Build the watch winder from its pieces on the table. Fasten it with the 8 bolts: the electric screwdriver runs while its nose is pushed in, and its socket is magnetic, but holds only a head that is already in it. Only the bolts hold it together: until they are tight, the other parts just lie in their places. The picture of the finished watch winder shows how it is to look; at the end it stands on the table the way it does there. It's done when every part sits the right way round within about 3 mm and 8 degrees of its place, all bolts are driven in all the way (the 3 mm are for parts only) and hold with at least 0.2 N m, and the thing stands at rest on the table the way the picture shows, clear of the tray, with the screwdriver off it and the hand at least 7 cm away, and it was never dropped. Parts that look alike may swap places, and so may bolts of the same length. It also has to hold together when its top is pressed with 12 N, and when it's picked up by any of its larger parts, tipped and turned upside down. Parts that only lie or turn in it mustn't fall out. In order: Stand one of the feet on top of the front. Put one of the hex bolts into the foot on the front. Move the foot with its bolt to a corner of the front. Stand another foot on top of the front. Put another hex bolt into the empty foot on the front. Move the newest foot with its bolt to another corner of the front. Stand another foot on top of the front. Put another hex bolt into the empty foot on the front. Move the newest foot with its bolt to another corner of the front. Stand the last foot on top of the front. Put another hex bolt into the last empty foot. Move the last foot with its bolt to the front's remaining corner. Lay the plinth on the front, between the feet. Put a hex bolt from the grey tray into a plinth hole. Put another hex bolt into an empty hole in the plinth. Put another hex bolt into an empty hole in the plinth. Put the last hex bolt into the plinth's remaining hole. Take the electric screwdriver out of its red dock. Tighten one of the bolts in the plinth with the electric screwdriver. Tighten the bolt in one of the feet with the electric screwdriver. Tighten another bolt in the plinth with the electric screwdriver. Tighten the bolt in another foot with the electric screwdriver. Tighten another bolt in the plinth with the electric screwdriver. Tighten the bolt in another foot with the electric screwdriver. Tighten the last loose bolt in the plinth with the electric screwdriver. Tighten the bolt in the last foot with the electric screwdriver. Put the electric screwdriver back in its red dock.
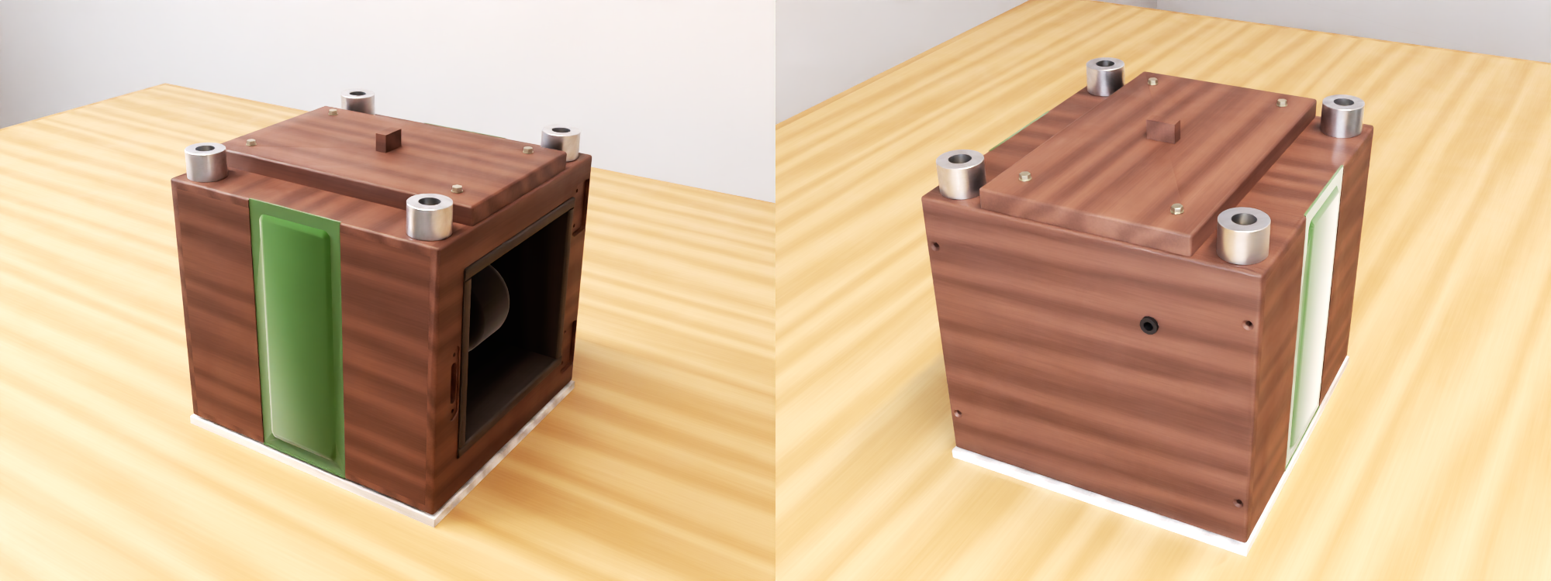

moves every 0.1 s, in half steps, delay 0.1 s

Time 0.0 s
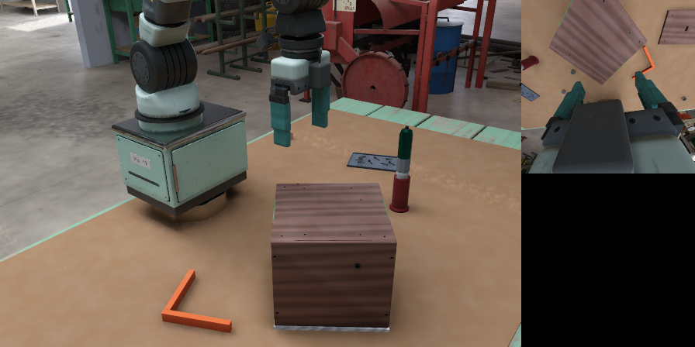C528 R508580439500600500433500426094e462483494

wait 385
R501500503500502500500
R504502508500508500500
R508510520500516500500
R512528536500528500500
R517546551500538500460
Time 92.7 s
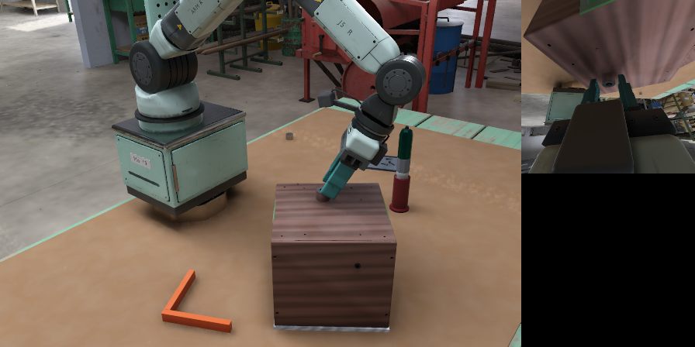C528 R520610445453588510480500402036e491511473

hold
hold
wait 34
R498502499
R496504500
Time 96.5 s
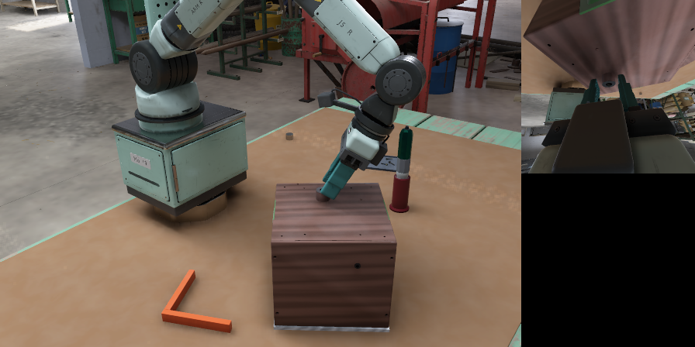C528 R520610445453588510480500402036e491511473

R490508503
R488510504
R488510504
R490508503
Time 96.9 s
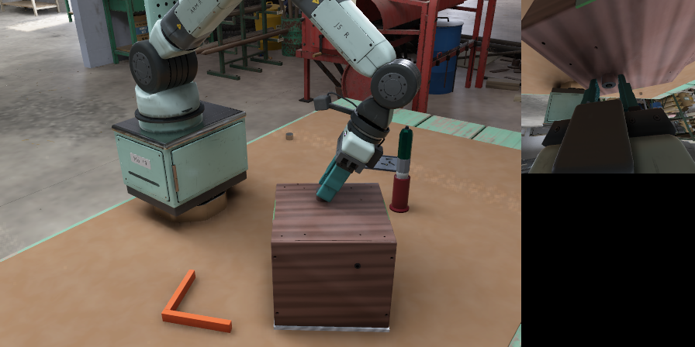C528 R518611445453588510480500402036e491510473

R493504502
hold
R500500500
R502500501500500500464
hold
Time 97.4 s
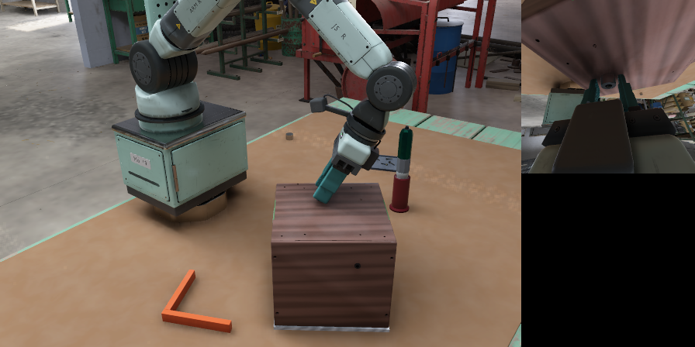C528 R517612445453588510480500402036e490510473

R500500500
hold
hold
hold
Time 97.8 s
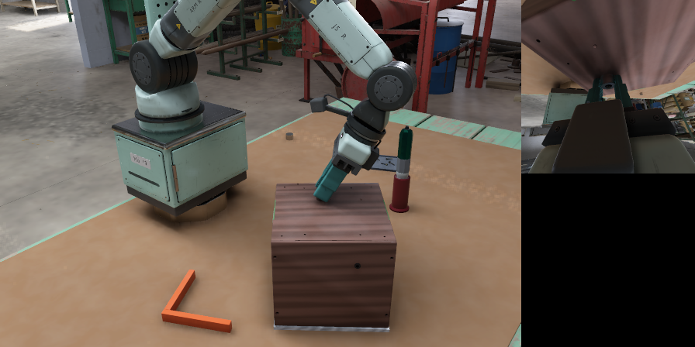C528 R517612445453588510480500402025e490510473

hold
hold
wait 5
R500490500
R500474500
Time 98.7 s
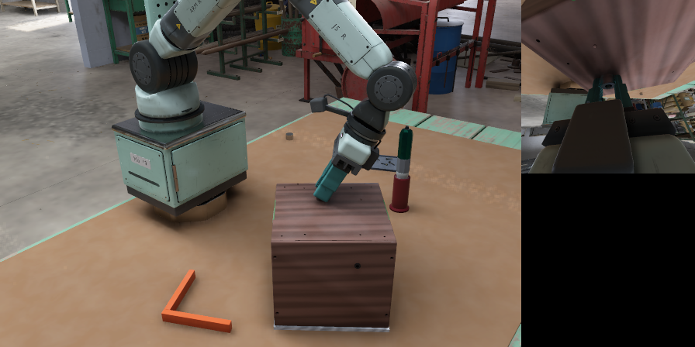C528 R517612445453588510480500402025e490510473

R503460497500498500500
R508454490500496500500
R526456471500486500500
R549464443499474502500
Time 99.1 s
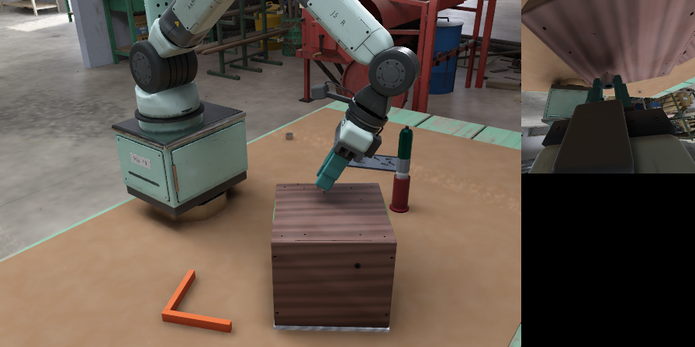C528 R518605445453588509481500402025e489507475

R564482426499464502500
R572500416500460500500
R567516416500460500500
R563524421500464500500
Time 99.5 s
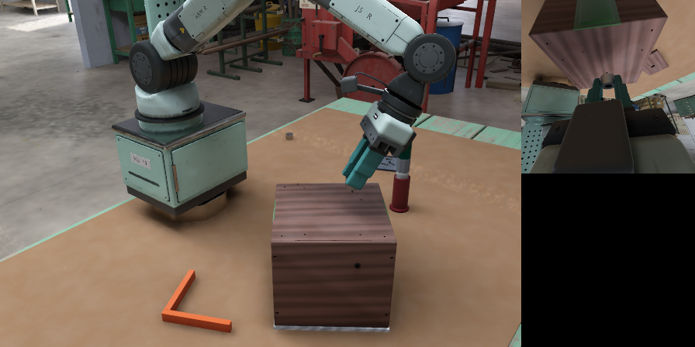C528 R530600431452588498504500400025e495516471

R554528435498468499500
R543528448498474499500
R528522466498482499500
R516518480500490500500
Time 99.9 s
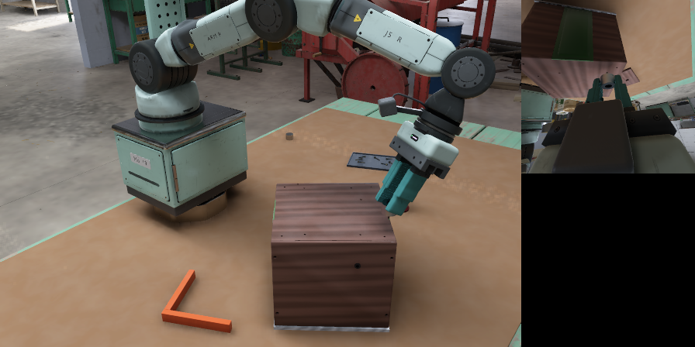C528 R542605417453588488526500403025e503533467

R508512490
R503506497500498500500
hold
hold
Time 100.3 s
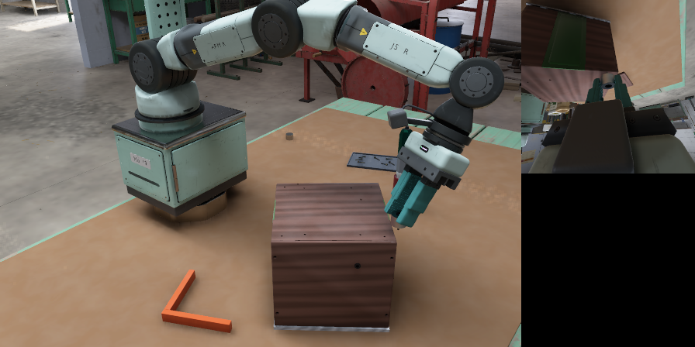C528 R544608414454588485531500405025e505538467

R500500500
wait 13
R496500499
R491500497
R489500496
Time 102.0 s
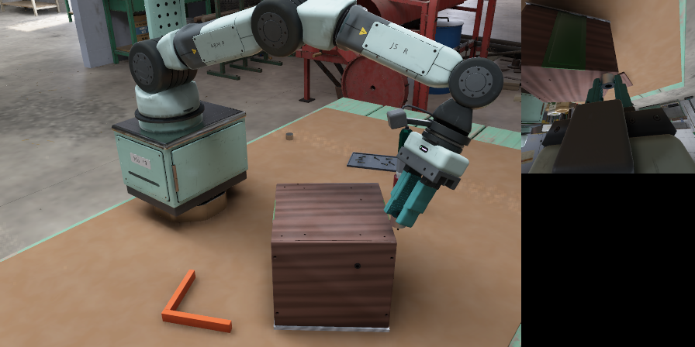C528 R543608414454588485531500405025e505538467

R489500496
R489500496
R489500496
R491500497
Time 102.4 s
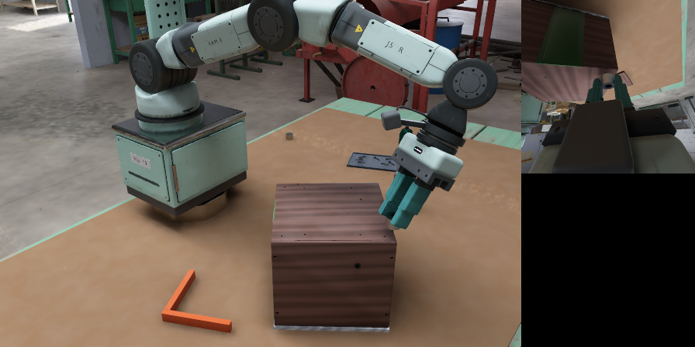C528 R541608413454588485531500405025e503535466

R491500497
R491502497
R491504497
R493504497
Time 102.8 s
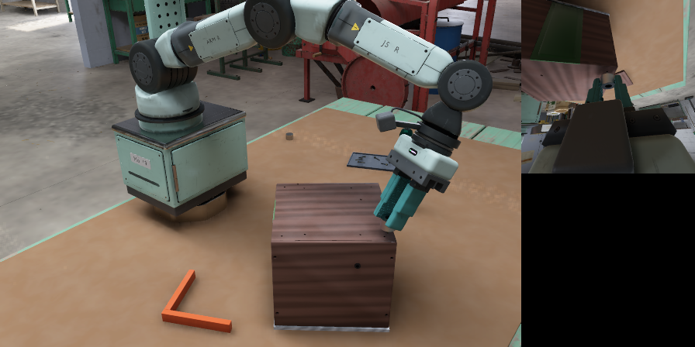C528 R539608412454588485531500405025e502534466

R494506498
R496508499
R498510499
R500510500
